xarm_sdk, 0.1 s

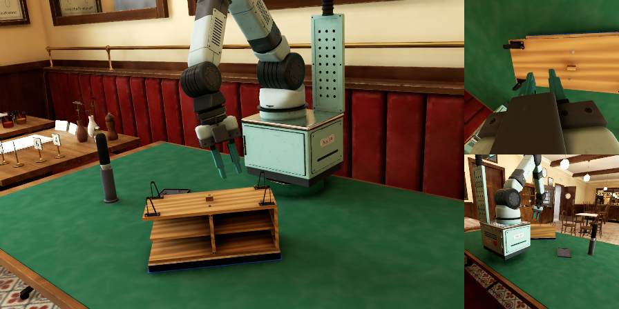R 422 120 209, -6 25 -97, 80 -57 -20, 28. Camera 1178 846 573, -69 -66 -30, -67 74 -8
arm.set_servo_cartesian([422.2, 120.2, 208.6, -168.3, -9.4, 52.7])
arm.set_gripper_position(255)

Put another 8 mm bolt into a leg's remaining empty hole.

arm.set_servo_cartesian([425.3, 94.7, 206.4, -163.8, -8.0, 37.0])
